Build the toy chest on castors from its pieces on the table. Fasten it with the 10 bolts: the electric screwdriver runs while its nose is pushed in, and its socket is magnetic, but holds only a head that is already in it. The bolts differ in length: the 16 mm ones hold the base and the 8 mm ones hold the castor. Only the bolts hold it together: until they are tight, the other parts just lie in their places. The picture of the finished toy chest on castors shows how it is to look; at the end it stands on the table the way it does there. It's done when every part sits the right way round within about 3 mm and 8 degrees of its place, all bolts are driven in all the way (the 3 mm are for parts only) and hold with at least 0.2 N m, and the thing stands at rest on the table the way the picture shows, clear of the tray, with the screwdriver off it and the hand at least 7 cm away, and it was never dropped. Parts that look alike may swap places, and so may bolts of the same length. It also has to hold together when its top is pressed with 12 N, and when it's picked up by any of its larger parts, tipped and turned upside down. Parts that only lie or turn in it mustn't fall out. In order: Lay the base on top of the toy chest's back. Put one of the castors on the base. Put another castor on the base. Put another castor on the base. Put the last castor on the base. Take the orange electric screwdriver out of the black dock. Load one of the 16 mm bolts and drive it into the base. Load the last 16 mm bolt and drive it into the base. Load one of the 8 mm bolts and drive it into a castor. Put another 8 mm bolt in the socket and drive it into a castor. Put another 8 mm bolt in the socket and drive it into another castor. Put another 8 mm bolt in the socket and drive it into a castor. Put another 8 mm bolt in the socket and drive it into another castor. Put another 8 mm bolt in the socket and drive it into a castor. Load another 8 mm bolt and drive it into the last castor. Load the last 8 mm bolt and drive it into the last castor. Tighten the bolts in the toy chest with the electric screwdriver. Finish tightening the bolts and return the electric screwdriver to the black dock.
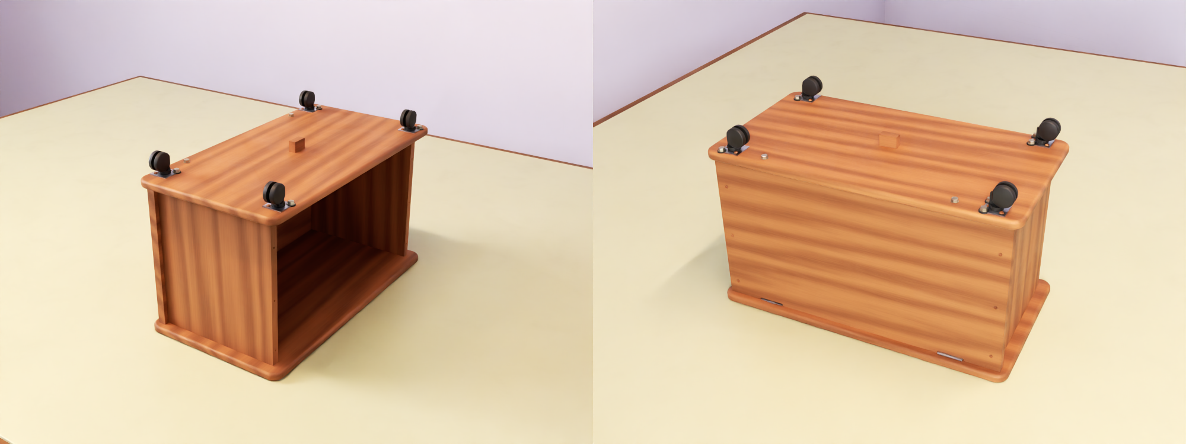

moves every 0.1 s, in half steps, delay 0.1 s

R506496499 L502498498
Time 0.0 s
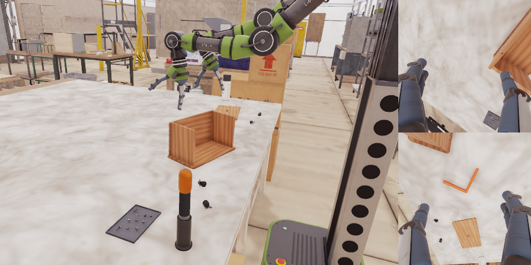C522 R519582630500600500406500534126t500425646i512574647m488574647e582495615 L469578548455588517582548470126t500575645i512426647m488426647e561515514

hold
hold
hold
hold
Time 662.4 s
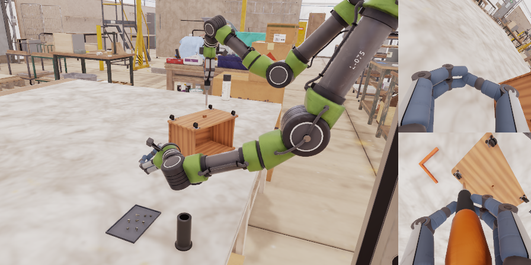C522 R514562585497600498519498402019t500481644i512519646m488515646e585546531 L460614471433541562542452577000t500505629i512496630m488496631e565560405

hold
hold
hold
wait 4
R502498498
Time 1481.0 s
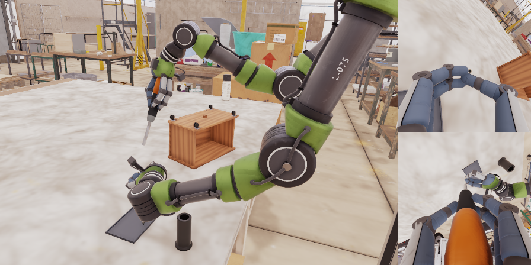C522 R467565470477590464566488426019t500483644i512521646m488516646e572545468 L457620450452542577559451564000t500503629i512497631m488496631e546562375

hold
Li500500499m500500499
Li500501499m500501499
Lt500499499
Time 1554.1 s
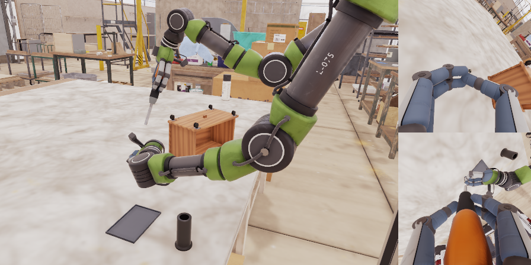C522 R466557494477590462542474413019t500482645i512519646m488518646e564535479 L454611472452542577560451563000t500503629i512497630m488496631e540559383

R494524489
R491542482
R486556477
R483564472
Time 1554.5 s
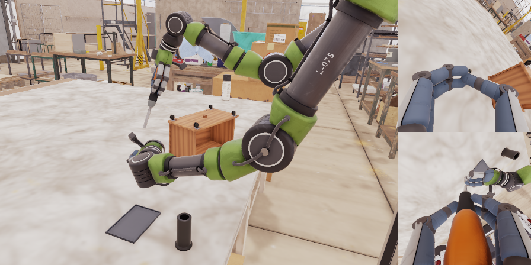C522 R465561493477590462542474413019t500482645i512519646m488518646e564536478 L454611472452542577560451563000t500503629i512497630m488496631e540559383

R483558474
R486544479
R492528486
hold
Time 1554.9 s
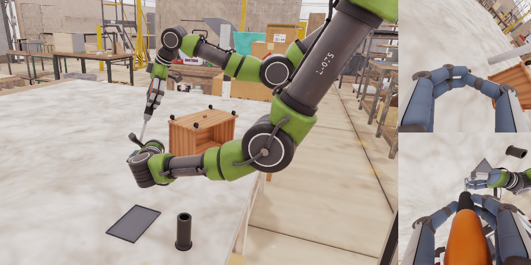C522 R462571488478590462542473413019t500482645i512519646m488518646e564536476 L454611472452542577560451564000t500503629i512497630m488496631e540559383

hold
hold
hold
hold
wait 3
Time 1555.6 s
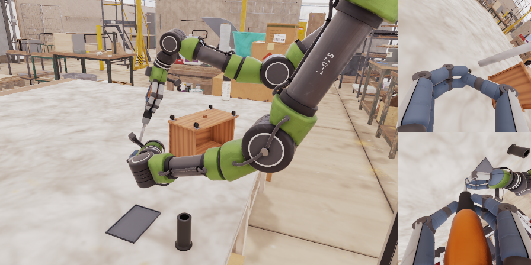C522 R461573488477590462542474413019t500482645i512519646m488518646e564537476 L454611472452542577560451563000t500503629i512497630m488496631e540559383

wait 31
R504500499498506498500
R505504497495516493500
R507508497494526489500
R507510495492530486500
R505510495494524491500
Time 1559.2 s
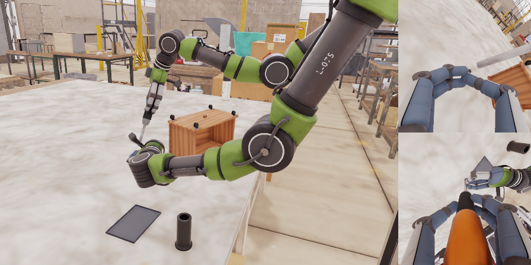C522 R461574487477590462534471411019t500482645i512519646m488518646e564536475 L454611472452542577560451563000t500503629i512497630m488496631e540559383

R505508495 L502496498
R503506496498504498500
R503504496
R501504496 L504496501
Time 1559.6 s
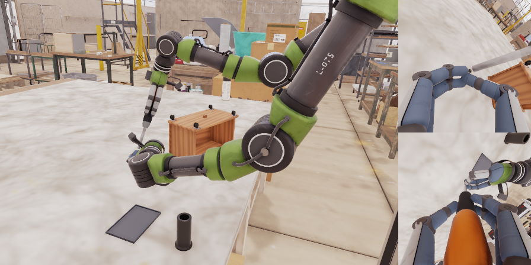C522 R462576487477589461524467409019t500482645i512519646m488518646e563535475 L454610472452542577560451563000t500503629i512497630m488496631e540559383

hold
R502500500501492504500
R502498502505484507500
R502498500503490505500
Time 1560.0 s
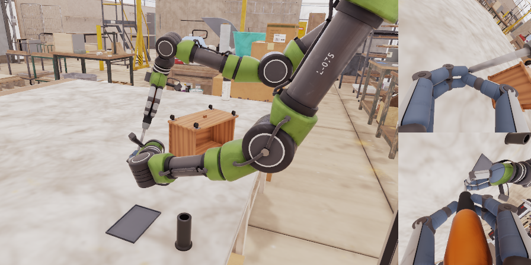C522 R461577486478589461525467409019t500482645i512519646m488518646e562535475 L454610472452542577560451564000t500503628i512497631m488496631e541559383

R502496498498508498500 Lt500501501i500500499m500500499
R504496499494524491500
R507496497492530486500 Lt500501500m500501499
R506496499495516493500 Lt500496498i500504498m500505498
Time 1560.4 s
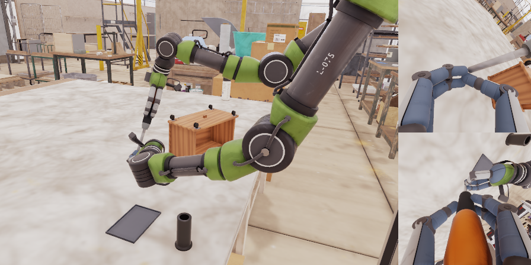C522 R461578486477589461524467409019t500482645i512519646m488518646e562535475 L454610472452542577560451563000t500503629i512496631m488495631e541559383

R506498501502494502500 Lt500497498
R506500503506474511500 Lt500498499i500503499
R501498504509466514500
R502498502507482507500 Lt500501501i500499500m500500499
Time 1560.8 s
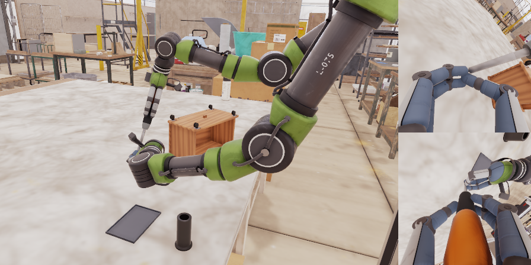C522 R461578486477589461522466409019t500482645i512519646m488518646e562535475 L454611472453542577560451563000t500503628i512497631m488497631e541559383

R502498498498508498500
R503500496496522491500i500482493 Li500500499
R502498498496520491500 Lm500502499
R502498498497512493500 Lt500500499i500502498
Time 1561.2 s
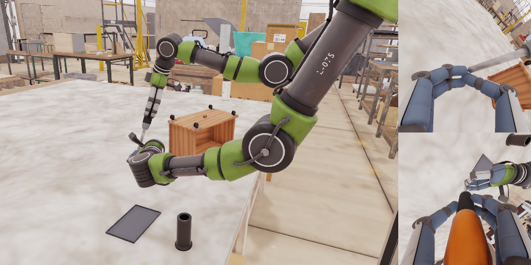C522 R461578486477589461525467409019t500482645i512519646m488518646e563535475 L454610472452542577560451563000t500504629i512495631m488495631e541559383

R504496501
Lt500499499
Li500503498
Lt500498499m500503498
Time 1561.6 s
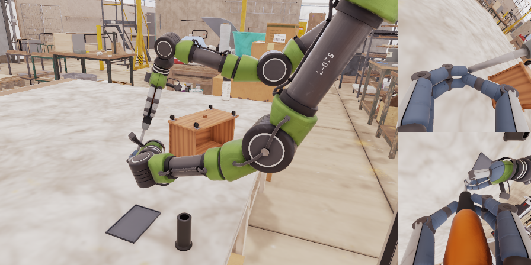C522 R461578486478589461519465408019t500482645i512519646m488518646e561534475 L454610472452542577560451563000t500504628i512496631m488496631e541559383

hold
Lm500502499
hold
Lt500499500
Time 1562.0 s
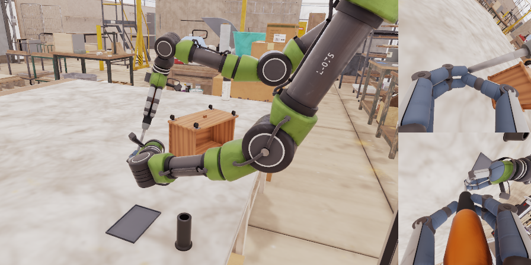C522 R461578486478589461519465408019t500482645i512519646m488518646e562534475 L454610472452542577560451563000t500503628i512496631m488496630e541559383

Li500502499
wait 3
Lt500501500i500501499m500501499
hold
L502498498
L502500498
L500504498
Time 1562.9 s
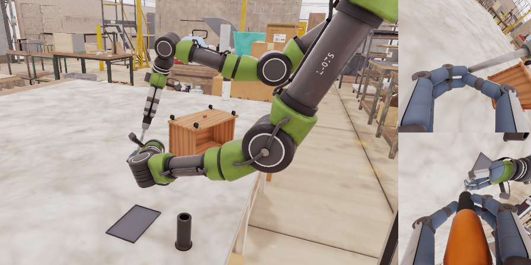C522 R461578486478589461519465408019t500482645i512519646m488518646e561534475 L454610472452542577560451563000t500504628i512496631m488496630e541559383

L501508496m500501500
L501510494
L502512492t500498500m500503499
L501512494t500500501m500501500
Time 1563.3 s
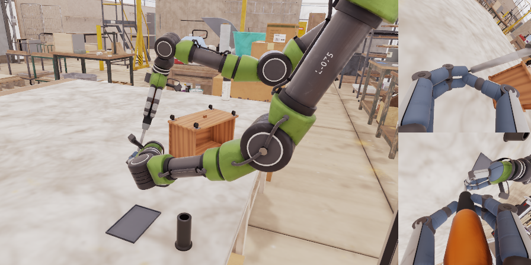C522 R461578486478589461519465408019t500482645i512519646m488518646e561534475 L453612471452542577560451563000t500504628i512497630m488496631e540559383

L501512494
R504496501 L504494501
L504488503m500500499
hold
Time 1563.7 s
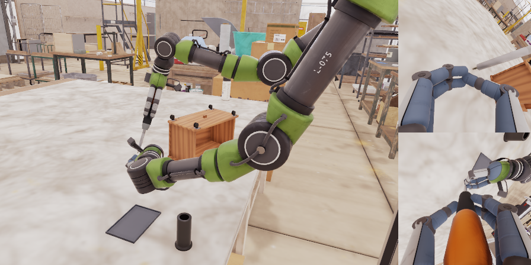C522 R461578486478590461519465408019t500482645i512519646m488518646e561534475 L453614470452542577560451563000t500504629i512497630m488496631e539558384

hold
hold
hold
L502502498
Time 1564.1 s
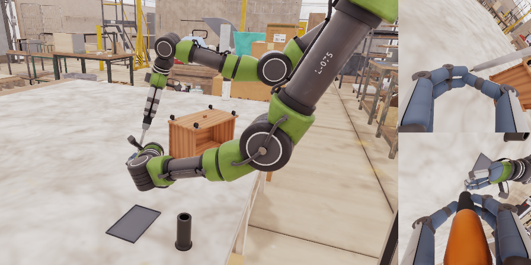C522 R461578486478590461519465408019t500482645i512519646m488518646e561534475 L453612471452542577560451563000t500504629i512497630m488495631e539558384

L501506496
L501508496
hold
hold
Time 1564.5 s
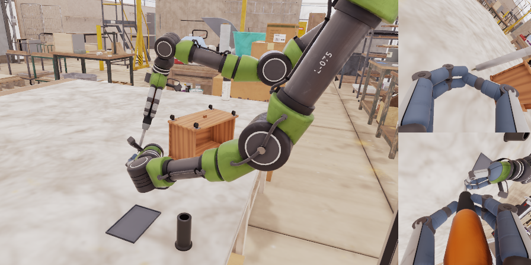C522 R461578486478590461519465408019t500482645i512519646m488518646e561534475 L453614470452542577560451563000t500504629i512497630m488495631e539558384

hold
hold
hold
hold
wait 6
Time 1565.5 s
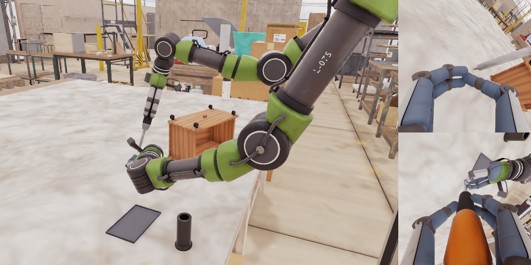C522 R461578486478590461519465408019t500482645i512519646m488518646e561534475 L453614470452542577560451563000t500504629i512497630m488495631e538558384

hold
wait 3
R504492501
R506486503
R509472514
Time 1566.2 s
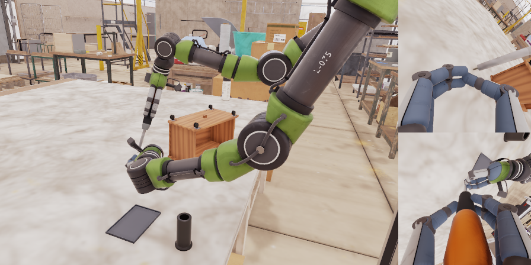C522 R461578486478590461519465408019t500482645i512519646m488518646e561534475 L453614470452542577560451563000t500504629i512497630m488495631e538558384

R515458529502500498500
R521448557509498496500
R530444587516498491500
R538448607523498488500
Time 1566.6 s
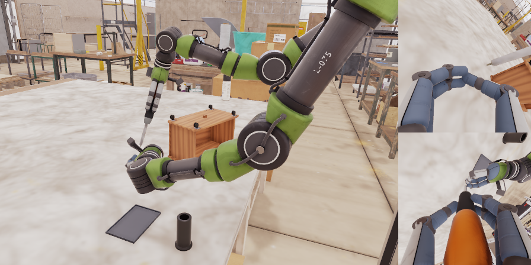C522 R463573490479590463519466408019t500482645i512519646m488518646e561533477 L453614470452542577560451563000t500504629i512497630m488495631e538558384

R543450614525498485500
R545454617525498485500
R544454619525498485500
R544456619527498485500
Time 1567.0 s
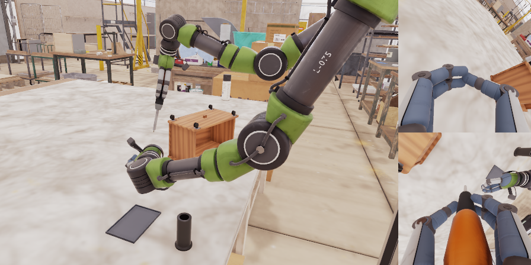C522 R470565509487596475518478404019t500482645i512519646m488518646e560530482 L453614470452542577560451563000t500504629i512497630m488495631e538558384

R542452618527496485500
R539452616527496485500
R535452615525498485500
R527474591521498488500
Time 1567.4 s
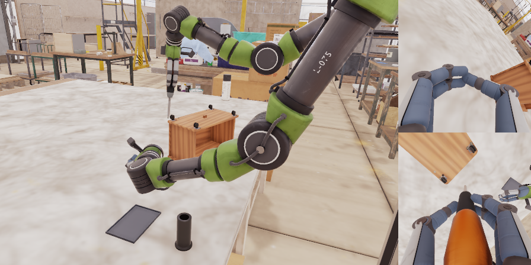C522 R477558530496599490518491402019t500482645i512519646m488518646e560527489 L453614470452542577560451563000t500504629i512497630m488495631e538558384

R519504559514500492500
R511524527
R506526509504500499500
R504516501
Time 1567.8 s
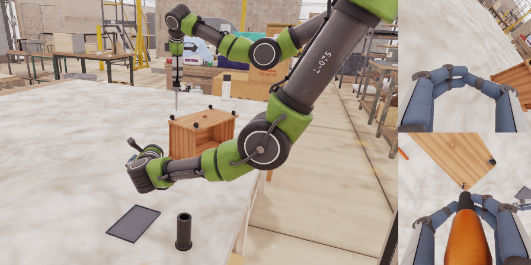C522 R481557543502600499518499402019t500482645i512519646m488518646e559524493 L453614470452542577560451564000t500504629i512497630m488495631e538558384

hold
hold
hold
hold
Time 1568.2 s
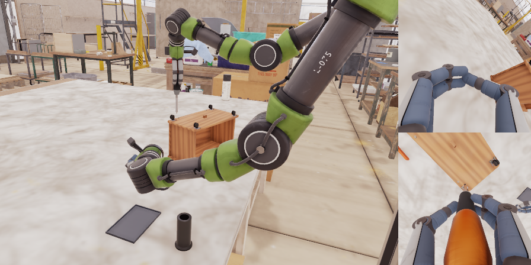C522 R481559543502600500518500402019t500482645i512519646m488518646e560525492 L453614470452542577560451564000t500504629i512497630m488495631e538558384

hold
hold
hold
hold
hold
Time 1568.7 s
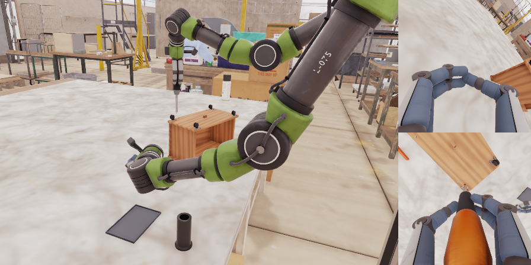C522 R481559543502600500518500402019t500482645i512519646m488518646e560525492 L453614470452542577560451564000t500504629i512497630m488495631e538558384

hold
hold
hold
hold
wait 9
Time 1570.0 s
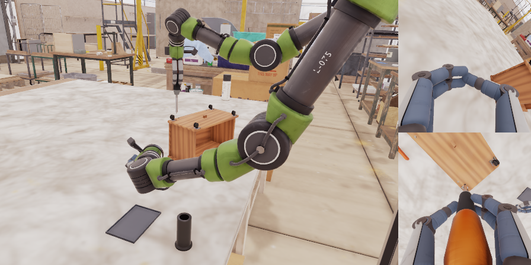C522 R481559543502600500518500402019t500482645i512519646m488518646e560525492 L453614470452542577560451564000t500504629i512497630m488495631e538558384

hold
hold
hold
hold
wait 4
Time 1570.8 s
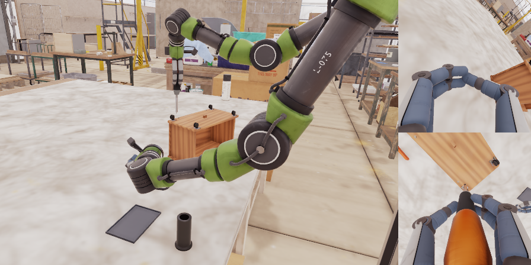C522 R481559543502600500518500402019t500482645i512519646m488518646e560525492 L453614470452542577560451564000t500504629i512497630m488495631e538558384

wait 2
R502502498
R502508500
R502516500
R502520502
R502520500
